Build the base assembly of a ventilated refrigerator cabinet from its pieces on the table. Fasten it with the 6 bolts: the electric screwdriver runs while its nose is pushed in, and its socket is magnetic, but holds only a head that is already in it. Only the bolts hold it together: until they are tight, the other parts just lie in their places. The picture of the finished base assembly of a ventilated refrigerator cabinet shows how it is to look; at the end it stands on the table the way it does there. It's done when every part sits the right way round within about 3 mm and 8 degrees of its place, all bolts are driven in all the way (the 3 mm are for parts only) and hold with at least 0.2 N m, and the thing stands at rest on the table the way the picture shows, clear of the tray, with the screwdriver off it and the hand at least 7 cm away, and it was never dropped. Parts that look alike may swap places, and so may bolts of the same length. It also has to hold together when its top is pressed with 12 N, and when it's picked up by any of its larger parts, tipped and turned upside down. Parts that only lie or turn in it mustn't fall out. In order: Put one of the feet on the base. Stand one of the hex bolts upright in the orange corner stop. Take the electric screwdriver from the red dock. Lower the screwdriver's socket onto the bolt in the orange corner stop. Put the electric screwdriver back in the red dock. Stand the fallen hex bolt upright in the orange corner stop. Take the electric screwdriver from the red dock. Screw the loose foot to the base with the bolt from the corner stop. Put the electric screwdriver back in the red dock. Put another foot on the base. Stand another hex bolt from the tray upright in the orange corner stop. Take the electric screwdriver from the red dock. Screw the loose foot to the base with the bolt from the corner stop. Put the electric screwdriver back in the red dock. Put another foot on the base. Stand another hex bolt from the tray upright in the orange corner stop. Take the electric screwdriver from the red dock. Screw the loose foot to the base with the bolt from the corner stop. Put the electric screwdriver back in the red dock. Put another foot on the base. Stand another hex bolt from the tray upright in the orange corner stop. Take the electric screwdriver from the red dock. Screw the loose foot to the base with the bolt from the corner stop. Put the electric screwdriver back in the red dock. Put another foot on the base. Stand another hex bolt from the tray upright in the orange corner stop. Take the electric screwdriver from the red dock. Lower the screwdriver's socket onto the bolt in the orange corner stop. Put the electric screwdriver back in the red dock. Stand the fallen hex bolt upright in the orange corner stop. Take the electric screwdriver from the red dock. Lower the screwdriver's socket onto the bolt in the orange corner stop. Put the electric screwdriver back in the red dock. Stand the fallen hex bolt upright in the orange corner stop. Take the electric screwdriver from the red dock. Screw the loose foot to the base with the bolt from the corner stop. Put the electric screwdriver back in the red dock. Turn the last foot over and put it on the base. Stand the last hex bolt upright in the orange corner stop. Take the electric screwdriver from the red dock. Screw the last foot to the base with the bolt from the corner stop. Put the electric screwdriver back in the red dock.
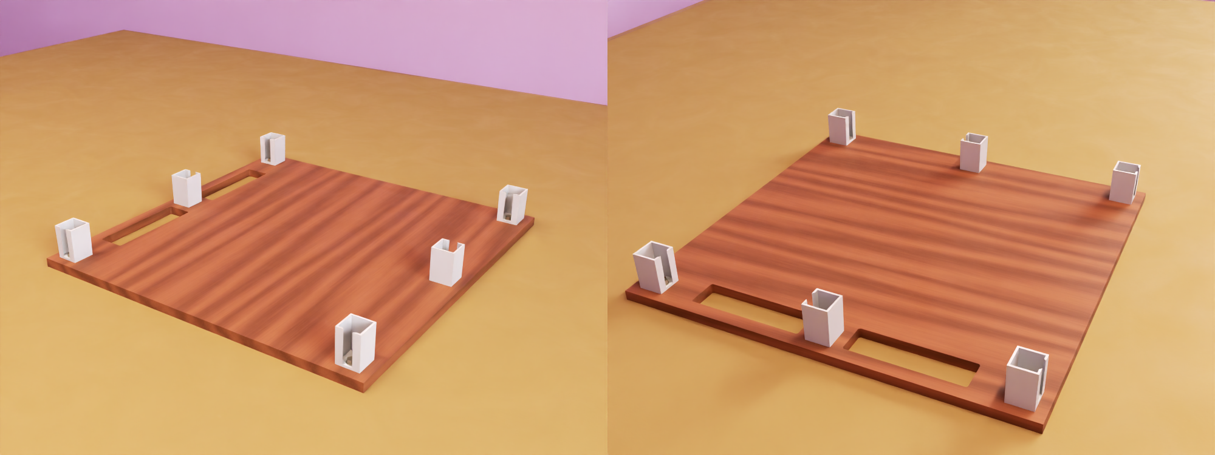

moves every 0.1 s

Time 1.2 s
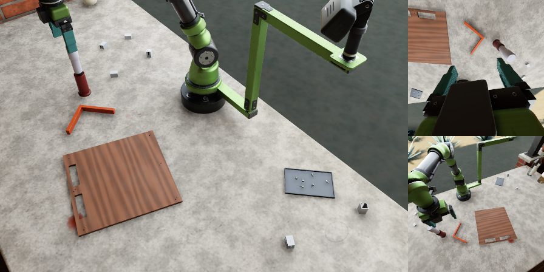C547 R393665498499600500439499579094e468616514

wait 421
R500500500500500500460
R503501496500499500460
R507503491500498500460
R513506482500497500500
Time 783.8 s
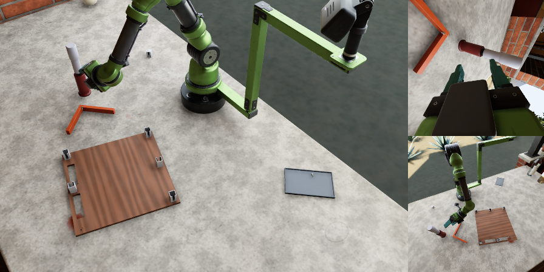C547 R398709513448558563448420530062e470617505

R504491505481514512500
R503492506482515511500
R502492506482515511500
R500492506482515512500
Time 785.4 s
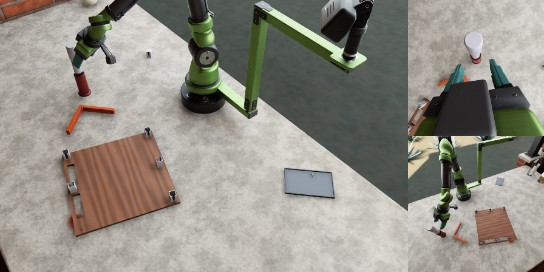C547 R392698525451581532550496586062e484611518

R485505510495504502500
R488505509
R492504506
R495502503500500500500
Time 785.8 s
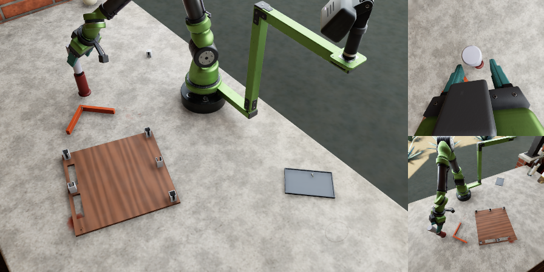C547 R386700528451582530553500585062e480612518

hold
R500500500
hold
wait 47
R499501501
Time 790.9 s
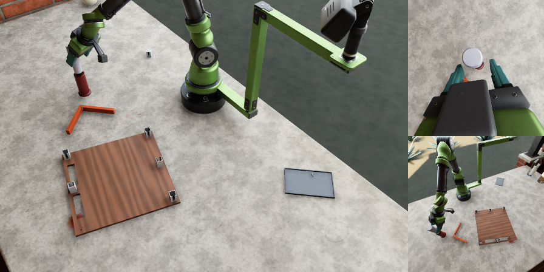C547 R386701529451582530553500585062e479612518

R497502502
R493503504
R489505507
R487506509
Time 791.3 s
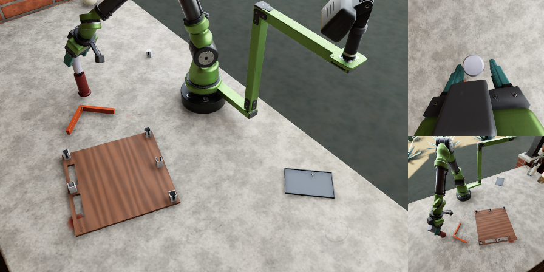C547 R382702531451582530553500585062e476613518

R487506509
R489505507
R492504505
R495502503
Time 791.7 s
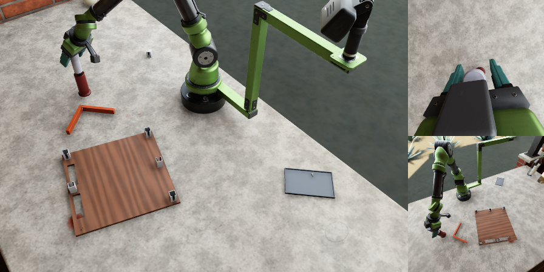C547 R378705534451582530553500585062e471615518

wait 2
R500500500500500500460
R500500500500500500460
R500500500500500500460
hold
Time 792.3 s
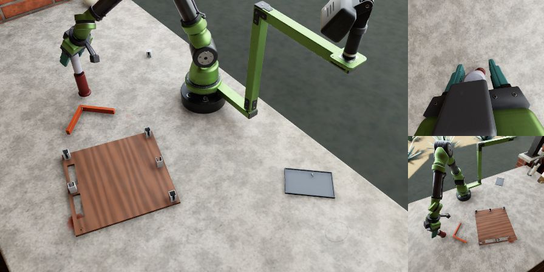C547 R378704534451582530553500585050e471615518

R500500500500500500460
R500500500500500500490
R500500500500500500490
R500500500500500500490
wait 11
R500499499
R500497499
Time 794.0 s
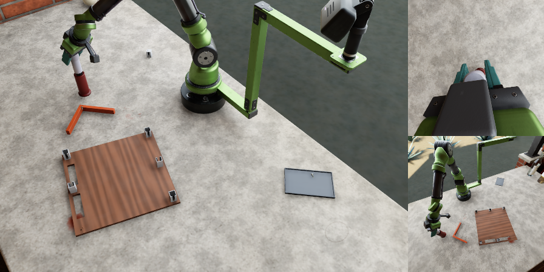C547 R378704534451582531553500585039e471615518

R501492499
R501485500
R500478500
R500473499
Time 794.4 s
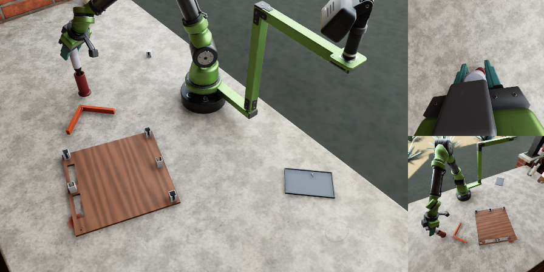C547 R378697534451582530553500585039e474614518

R500468499
R499465500
R500465498499501500500
R503469493498503499500
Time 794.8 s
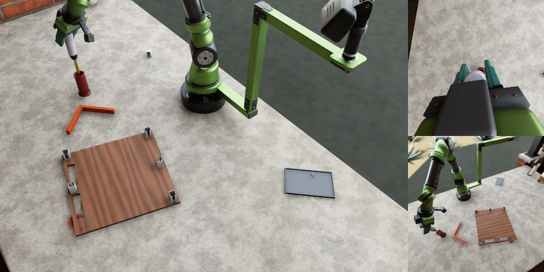C547 R378683533452582530554501584039e479612519

R505476485498506498500
R505487476498509497500
R506500470499512497500
R506514466501514499500
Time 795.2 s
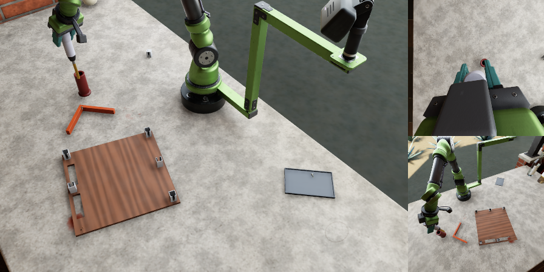C547 R381680522460585535566500575039e478612517

R506525466502514501500
R505531471502512502500
R503531479502509501500
R501527486502506501500e483507492
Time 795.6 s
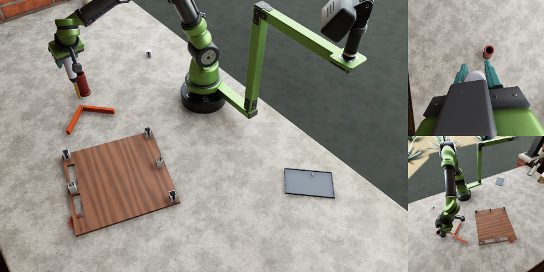C547 R382693511465583544578499563039e471615511

R501520492501504501500
R501513497
R500507499
hold
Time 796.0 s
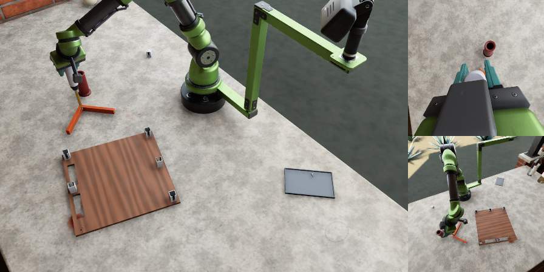C547 R383698509465582545579500561039e467617509

hold
hold
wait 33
R501500500
R501501500
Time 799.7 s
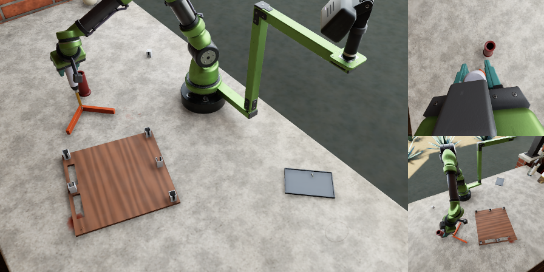C547 R383698509465582545579500561039e467617509

R501502500
R501503500
R501503500
R500502500
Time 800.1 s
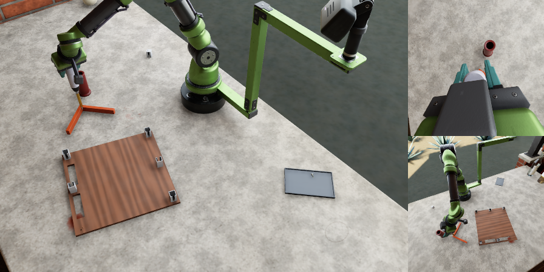C547 R383700509465582545579500561039e467617509

R500501500
hold
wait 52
R500500499
R500501499
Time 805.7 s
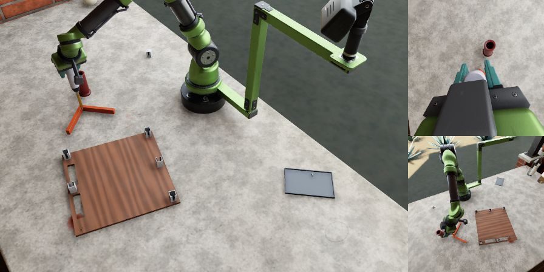C547 R383700509465582545579500561039e467617509

R500502500
hold
R501502500
R501504500
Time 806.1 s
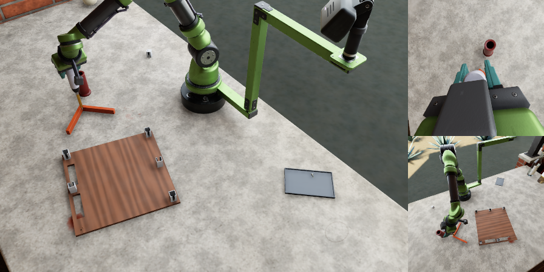C547 R383700509465582545579500561039e467617509

R500505500
R500505501
R501505501
R501505501
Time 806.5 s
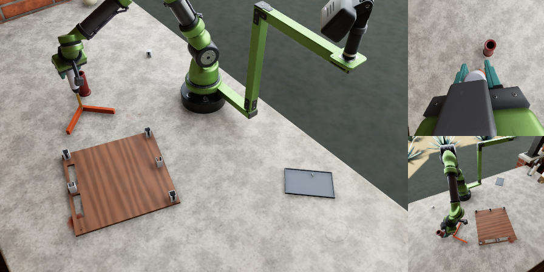C547 R383701509465582545579500561039e466617509

R500504500
hold
R500502500
R500500500500498500500
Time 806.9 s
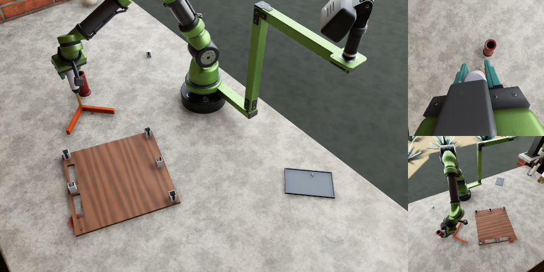C547 R383701509465582545579500561039e466617509

R499499500500495500500
R499500499500492500500
R498500499500489500500
R498500498500488500500
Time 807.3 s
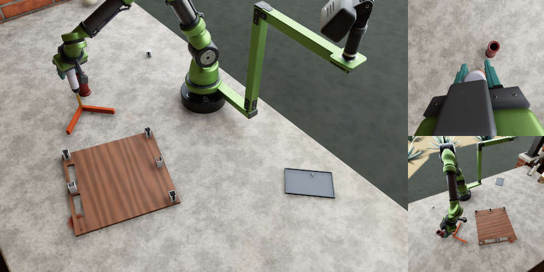C547 R382701509459582540570500571039e468616510

R498500498500489500500
R498500498500489500500
R499499499500490500500
R500499499500494500500
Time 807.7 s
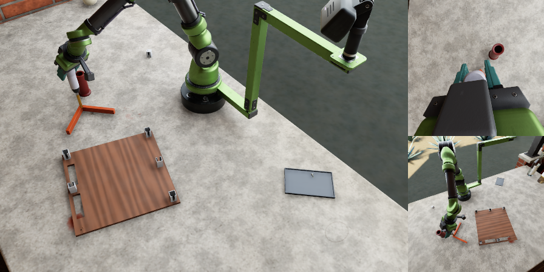C547 R381701508454582534558500581039e471615512

hold
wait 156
R500499500
R500498500
R500495500
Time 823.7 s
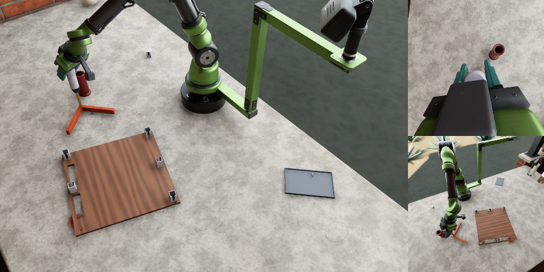C547 R381701508453582533558500582039e471615513

R500490500
R499484501
R498476506499501499500
R498469512498502498500
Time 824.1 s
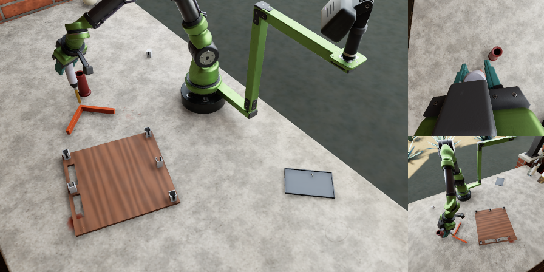C547 R381694509454582533558500581039e474614514

R497465521497503498500
R496464529497504498500
R496471536499505499500
R496481539501505501500
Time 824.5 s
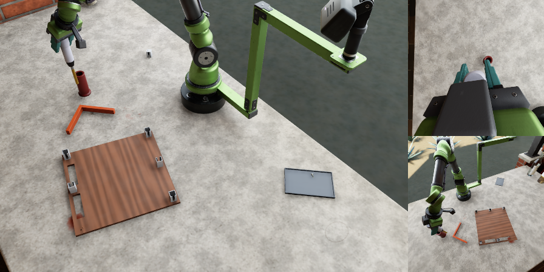C547 R379680521458585533563501578039e477613517

R497493536503504502500
R498501528503504502500
R499504517502503502500
R500505509
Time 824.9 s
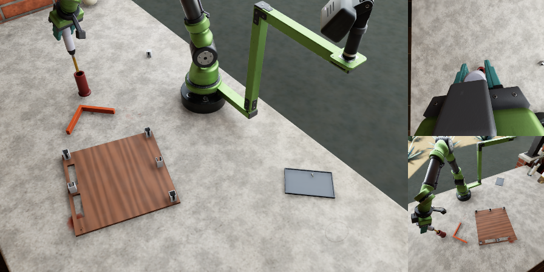C547 R378679534458582538567500574039e477613519

R500502503501500500500
hold
hold
hold
hold
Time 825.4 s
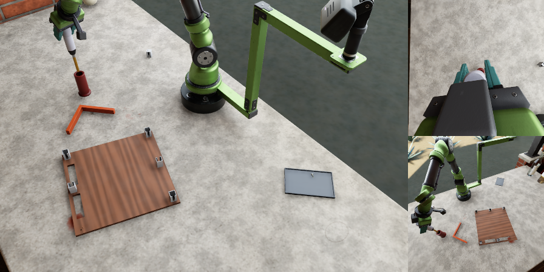C547 R378680535458582539567500574039e477613519

hold
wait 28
R500501500
R500505500
R500511500
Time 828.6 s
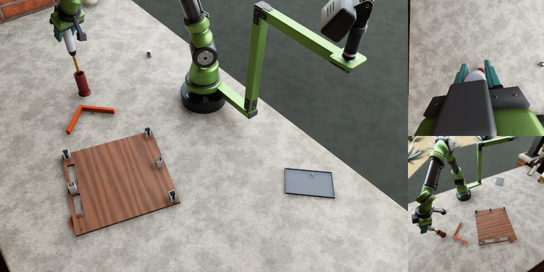C547 R378682535458582539567500574039e477613519

R501518499
R501524499
R500528500
R500529500
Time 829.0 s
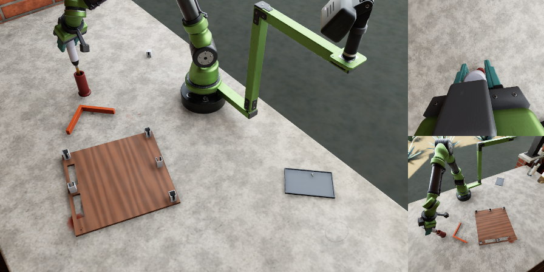C547 R378693534458582539567500574039e474614518

R501526500
R501521500
R500515500
R500511499
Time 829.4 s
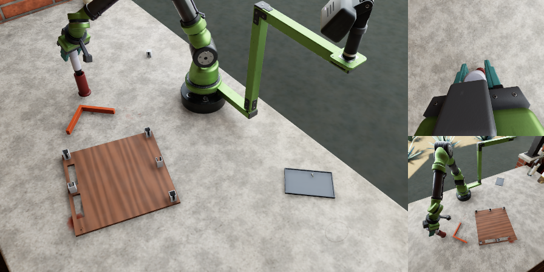C547 R378702534458582539567500574039e470615517

R500508499
R500506500
R500505501
hold
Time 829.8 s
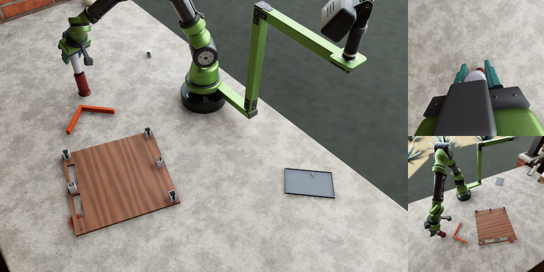C547 R378704535458582539567499574039e468616517

hold
R500500499
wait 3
R500501500499500500523
hold
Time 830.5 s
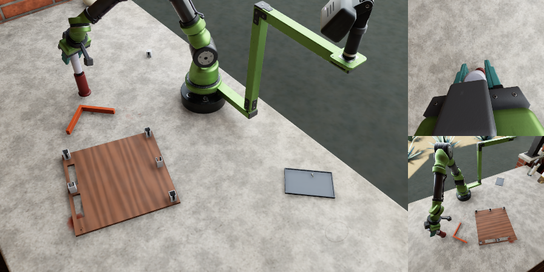C547 R378705535458582538567500574039e468616517

hold
hold
hold
R500500500
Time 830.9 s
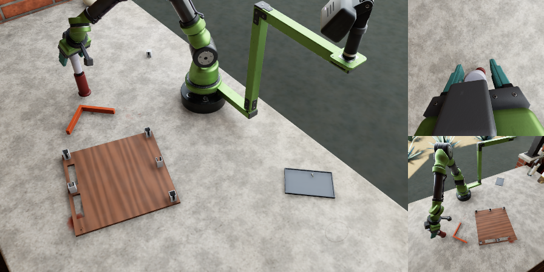C547 R378705534458582538567500574062e468616517

hold
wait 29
R503498498
R506497495
R511494490
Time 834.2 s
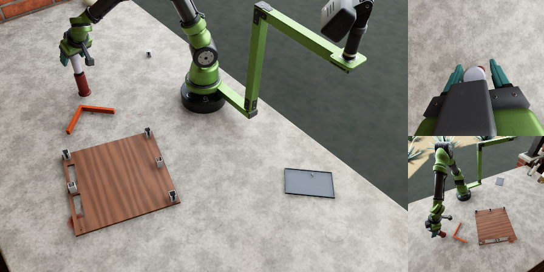C547 R380704533458582538567500574062e469615517

R515491486500500500467
R519490482500499499500
R521491480501497498500
R520494481501493496500
